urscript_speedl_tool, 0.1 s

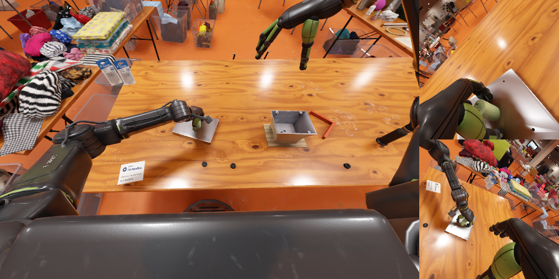R 189 206 377, 0 100 0, -88 0 48, 96, tips 15 -12 123, 21 106 124, 4 106 125, -13 107 122, -28 104 102. L -59 567 439, 0 100 0, -31 0 -95, 57, tips 15 -11 124, 24 -83 125, 6 -83 125, -9 -40 66, -22 -39 60. Base. Head -1 58. Camera 607, 0 85 52, 100 0 0

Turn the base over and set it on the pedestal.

speedl(in_tool([0.000, 0.000, 0.000, 0.00, 0.00, 0.00]), a=5) # right
rq_move(0) # right
set_thumb([0.000, 0.000, 0.000]) # right
set_index([0.000, 0.000, 0.000]) # right
set_middle([0.000, 0.000, 0.000]) # right
set_ring([0.000, 0.000, 0.000]) # right
set_little([0.000, 0.000, 0.000]) # right
speedl(in_tool([0.000, 0.000, 0.000, 0.00, 0.00, 0.00]), a=5) # left
rq_move(112) # left
set_thumb([-0.001, -0.029, 0.000]) # left
set_index([0.000, 0.031, 0.000]) # left
set_middle([0.000, 0.031, 0.006]) # left
set_ring([0.000, 0.000, 0.000]) # left
set_little([0.000, 0.000, 0.000]) # left
set_base([0.000, 0.000, 0.00])
set_head([0.00, 0.00])
